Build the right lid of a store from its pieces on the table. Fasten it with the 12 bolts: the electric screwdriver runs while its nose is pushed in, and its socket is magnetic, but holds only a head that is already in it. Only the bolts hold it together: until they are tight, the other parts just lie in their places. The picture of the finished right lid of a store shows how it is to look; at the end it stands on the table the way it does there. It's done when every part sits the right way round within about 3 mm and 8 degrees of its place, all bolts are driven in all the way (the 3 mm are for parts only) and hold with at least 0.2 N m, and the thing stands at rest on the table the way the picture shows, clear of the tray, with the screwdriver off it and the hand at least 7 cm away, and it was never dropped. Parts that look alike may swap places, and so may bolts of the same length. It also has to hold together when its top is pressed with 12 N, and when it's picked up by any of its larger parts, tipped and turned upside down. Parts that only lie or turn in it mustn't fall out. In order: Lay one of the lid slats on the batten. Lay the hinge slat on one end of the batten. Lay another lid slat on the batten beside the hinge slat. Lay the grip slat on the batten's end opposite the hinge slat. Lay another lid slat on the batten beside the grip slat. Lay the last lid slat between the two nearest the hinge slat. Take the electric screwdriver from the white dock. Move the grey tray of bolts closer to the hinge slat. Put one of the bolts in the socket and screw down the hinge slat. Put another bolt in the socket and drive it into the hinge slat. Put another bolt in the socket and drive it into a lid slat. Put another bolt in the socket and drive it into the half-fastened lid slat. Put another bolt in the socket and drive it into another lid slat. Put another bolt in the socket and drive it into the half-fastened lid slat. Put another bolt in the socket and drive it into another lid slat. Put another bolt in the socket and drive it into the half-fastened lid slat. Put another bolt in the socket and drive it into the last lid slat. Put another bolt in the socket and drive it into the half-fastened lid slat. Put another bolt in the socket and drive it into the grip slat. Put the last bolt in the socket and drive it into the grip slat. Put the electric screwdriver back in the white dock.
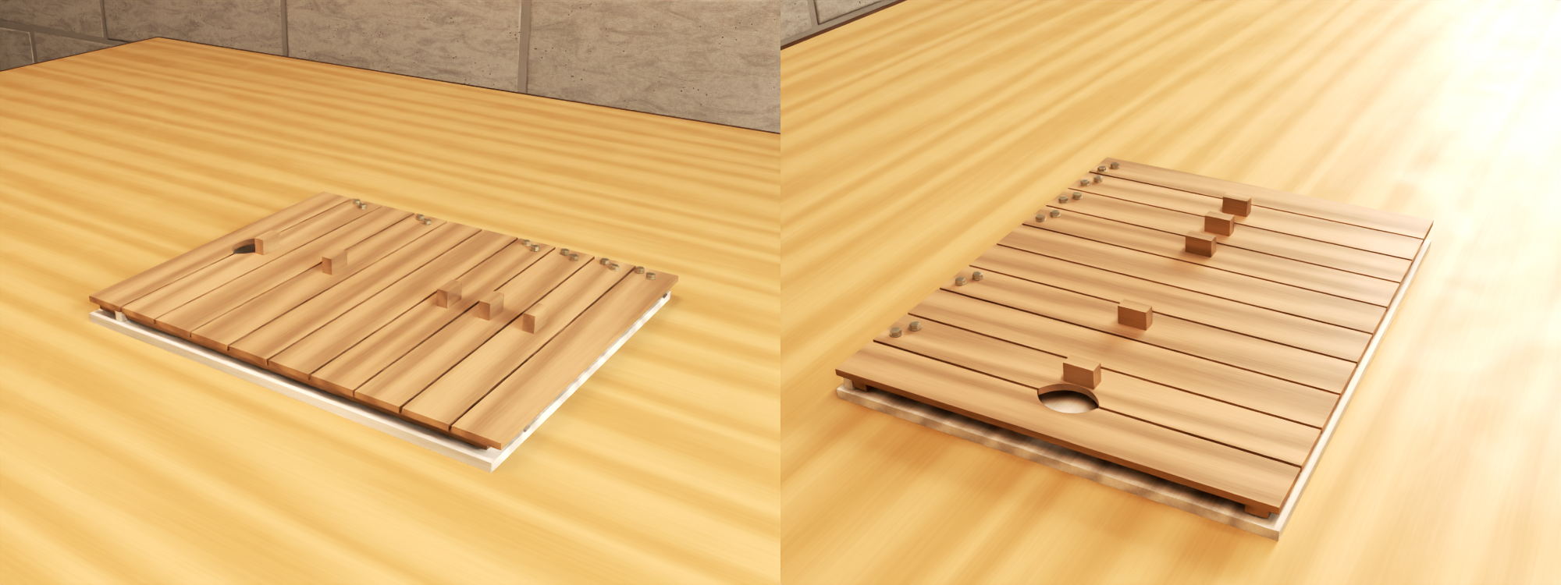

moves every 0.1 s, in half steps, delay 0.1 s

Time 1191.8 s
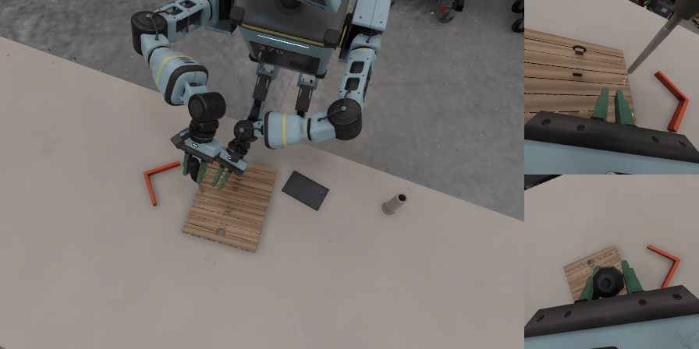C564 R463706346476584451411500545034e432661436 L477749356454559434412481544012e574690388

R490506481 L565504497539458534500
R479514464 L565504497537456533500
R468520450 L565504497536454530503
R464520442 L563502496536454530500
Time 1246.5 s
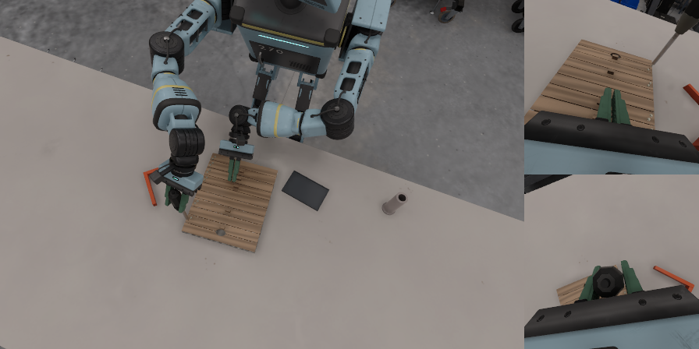C564 R451716327475584451411500545034e443671428 L489745361485556418402501518004e569692390

R499498502
hold
hold
R502498501
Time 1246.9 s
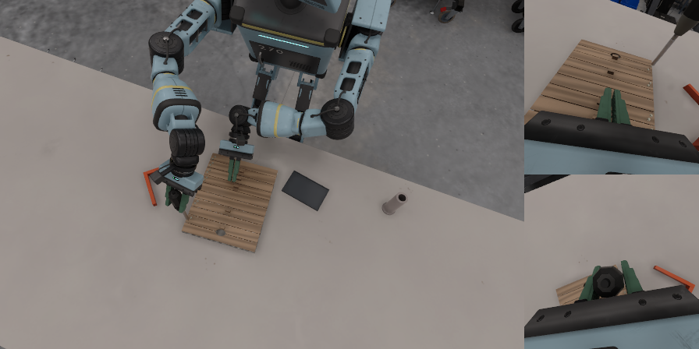C564 R451716327476584451411500545034e442672428 L489745361485556418402501518004e569692390

hold
hold
hold
hold
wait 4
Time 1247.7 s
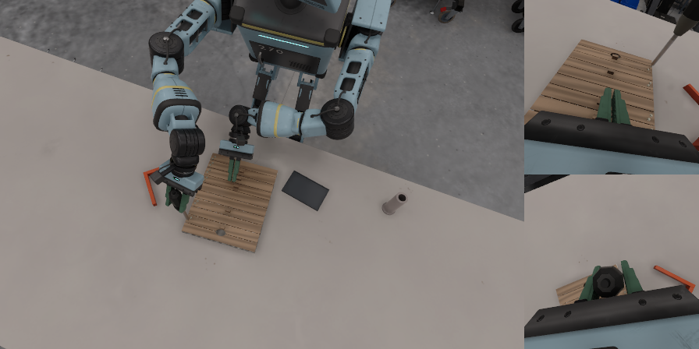C564 R451716327476584451411500545034e443672428 L489745361485556418402501518004e569692390

hold
hold
hold
hold
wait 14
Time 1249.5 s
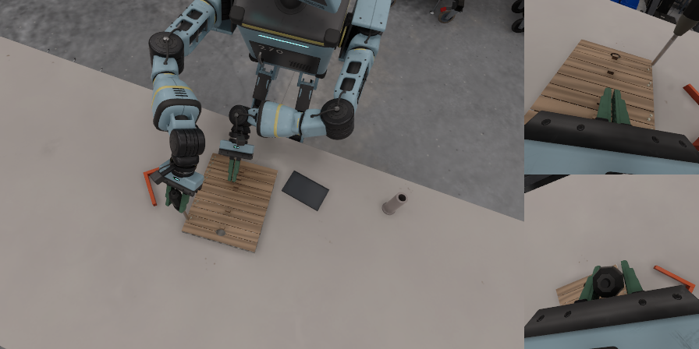C564 R451716327476584451411500545034e443672428 L489745361485556418402501518004e569692390

hold
hold
hold
hold
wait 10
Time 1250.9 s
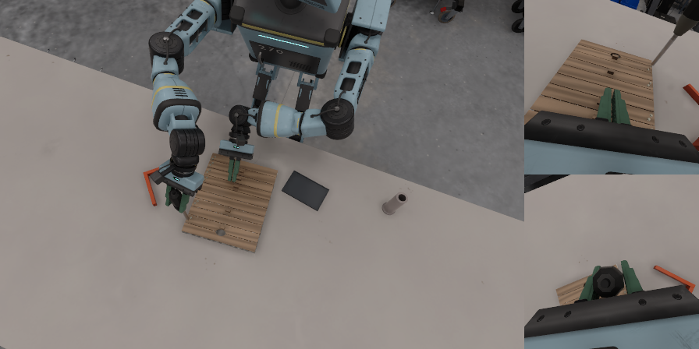C564 R451716327476584451411500545034e443672428 L489745361485556418402501518004e569692390

hold
hold
hold
hold
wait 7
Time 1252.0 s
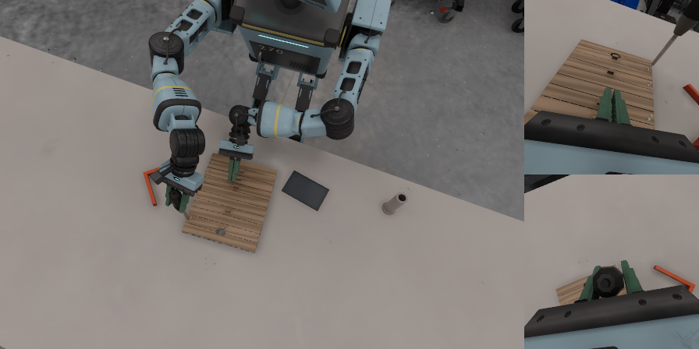C564 R451716327476584451411500545034e443672428 L489745361485556418402501518004e569692390

hold
hold
hold
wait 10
R500500500
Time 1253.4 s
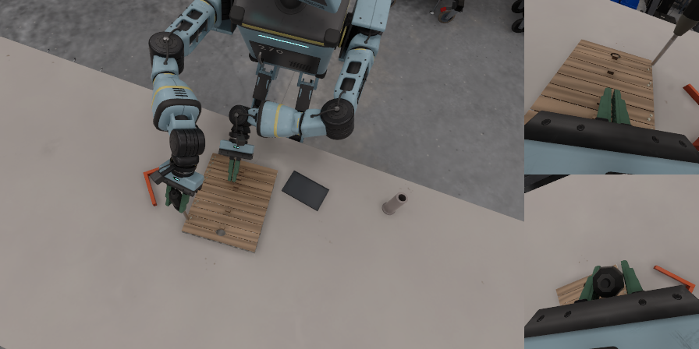C564 R451716327476584451411500545034e443672428 L489745361485556418402501518004e569692390

R500502500
R502502501
hold
R502500501
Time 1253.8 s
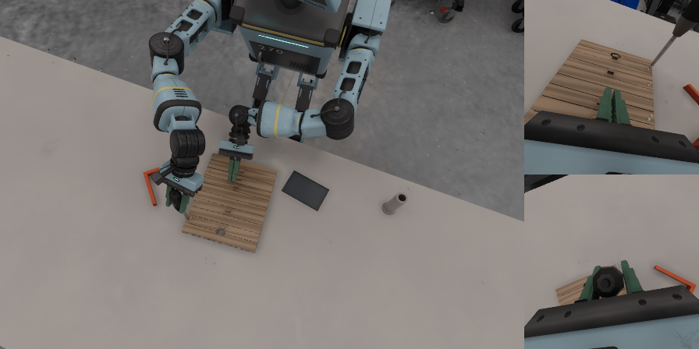C564 R451717327476584451411500545034e443672428 L489745361485556418402501518004e569692390

hold
R499500502
hold
hold
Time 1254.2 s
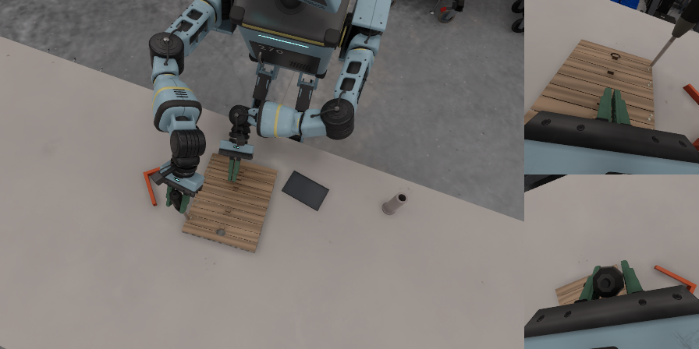C564 R451717327476584451411500545034e443672428 L489745361485556418402501518004e569692390

R502498501
hold
hold
hold
R500500500
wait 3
